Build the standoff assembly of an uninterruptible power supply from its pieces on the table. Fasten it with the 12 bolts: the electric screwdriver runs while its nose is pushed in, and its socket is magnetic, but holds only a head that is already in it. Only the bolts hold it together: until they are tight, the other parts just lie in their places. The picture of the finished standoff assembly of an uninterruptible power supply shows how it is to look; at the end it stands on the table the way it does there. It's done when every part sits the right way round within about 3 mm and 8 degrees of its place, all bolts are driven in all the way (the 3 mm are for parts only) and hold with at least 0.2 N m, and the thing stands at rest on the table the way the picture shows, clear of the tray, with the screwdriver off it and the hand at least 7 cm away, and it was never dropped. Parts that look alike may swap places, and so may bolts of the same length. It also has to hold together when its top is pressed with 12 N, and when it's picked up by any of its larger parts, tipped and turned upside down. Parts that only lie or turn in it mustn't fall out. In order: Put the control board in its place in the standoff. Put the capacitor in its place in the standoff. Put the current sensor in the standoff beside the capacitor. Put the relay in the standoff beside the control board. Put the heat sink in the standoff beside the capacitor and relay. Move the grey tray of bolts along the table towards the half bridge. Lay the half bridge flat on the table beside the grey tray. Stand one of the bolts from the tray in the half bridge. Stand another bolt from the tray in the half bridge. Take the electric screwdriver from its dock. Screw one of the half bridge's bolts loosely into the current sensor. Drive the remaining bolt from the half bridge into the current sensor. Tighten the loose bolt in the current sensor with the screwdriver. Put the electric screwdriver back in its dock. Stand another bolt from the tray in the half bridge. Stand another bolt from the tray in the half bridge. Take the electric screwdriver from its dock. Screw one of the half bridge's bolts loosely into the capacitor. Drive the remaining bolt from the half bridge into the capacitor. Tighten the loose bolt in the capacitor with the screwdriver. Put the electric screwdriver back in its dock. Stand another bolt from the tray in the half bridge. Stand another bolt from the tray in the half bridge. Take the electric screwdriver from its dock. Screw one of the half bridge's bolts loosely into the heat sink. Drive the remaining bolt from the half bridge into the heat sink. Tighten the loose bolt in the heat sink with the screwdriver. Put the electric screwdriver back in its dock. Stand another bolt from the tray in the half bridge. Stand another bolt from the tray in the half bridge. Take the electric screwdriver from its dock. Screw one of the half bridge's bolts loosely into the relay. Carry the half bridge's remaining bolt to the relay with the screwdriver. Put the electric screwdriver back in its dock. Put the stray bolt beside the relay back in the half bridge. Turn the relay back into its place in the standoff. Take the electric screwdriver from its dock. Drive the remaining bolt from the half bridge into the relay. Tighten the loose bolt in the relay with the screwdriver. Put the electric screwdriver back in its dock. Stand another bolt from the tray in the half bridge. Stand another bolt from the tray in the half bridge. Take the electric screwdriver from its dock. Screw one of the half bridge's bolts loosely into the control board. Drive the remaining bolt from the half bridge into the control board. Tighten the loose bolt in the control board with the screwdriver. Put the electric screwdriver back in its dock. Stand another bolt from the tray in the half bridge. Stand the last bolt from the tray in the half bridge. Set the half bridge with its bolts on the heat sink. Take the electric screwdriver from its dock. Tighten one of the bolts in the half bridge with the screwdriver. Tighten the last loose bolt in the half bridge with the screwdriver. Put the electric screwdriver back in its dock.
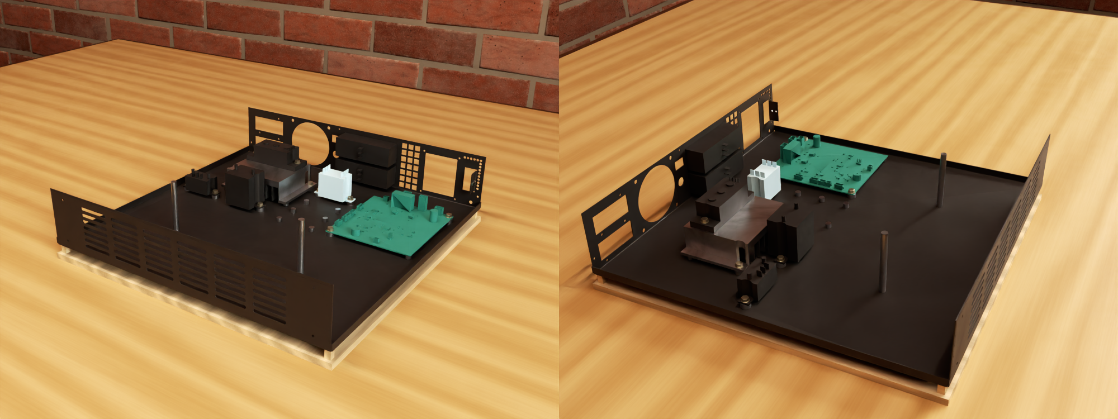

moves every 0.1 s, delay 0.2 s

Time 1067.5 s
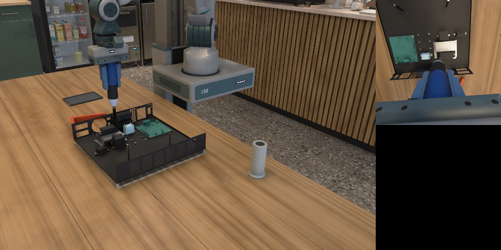C525 R442587500500600499420499440032e500482548

hold
hold
hold
hold
R500501500
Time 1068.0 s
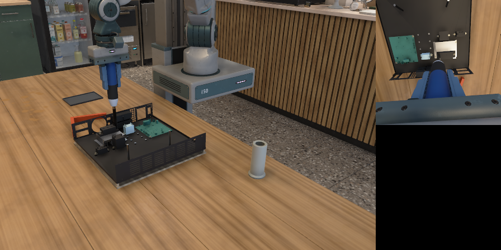C525 R442587500500600499420499440032e500482548

R500498501
R500493501
R500486500
R500477499
